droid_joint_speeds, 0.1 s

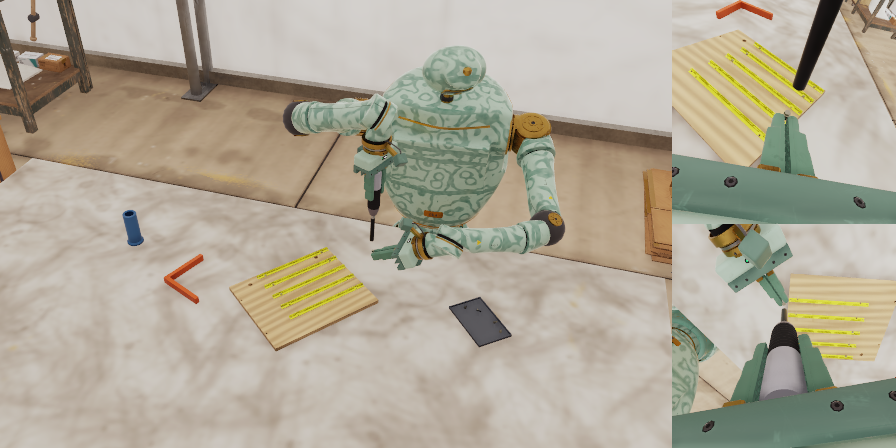R joints 131 26 -81 83 -127 145 -58, 536 -133 323, 0 0 -100, 88 -47 0, 31. L joints 86 16 -70 82 128 -64 147, 540 -118 128, -16 -86 -49, -98 19 -1, 2. Torso joints 176. Base. Camera 1832 58 1240, -77 -17 -61, -22 98 0

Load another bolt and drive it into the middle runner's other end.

[0.00, 0.00, 0.00, 0.00, 0.00, 0.00, 0.00, 0.81, 0.00, 0.00, 0.00, 0.00, 0.00, 0.00, 0.00, 1.00, 0.000, 0.000, 0.000, 0.00]
